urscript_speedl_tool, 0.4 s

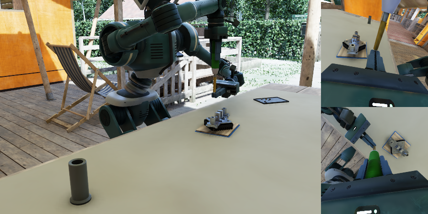R 225 121 1221, 2 100 0, 33 0 -94, 32. L 234 284 1230, -63 19 -75, -76 -1 64, 3. Base. Camera 379, 0 26 96, 100 1 0

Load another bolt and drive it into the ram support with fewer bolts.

speedl(in_tool([-0.001, -0.006, 0.003, -0.01, -0.01, 1.72]), a=5) # right
rq_move(255) # right
speedl(in_tool([0.000, 0.000, 0.000, 0.00, 0.00, 0.00]), a=5) # left
rq_move(255) # left
set_base([0.000, 0.000, 0.000])
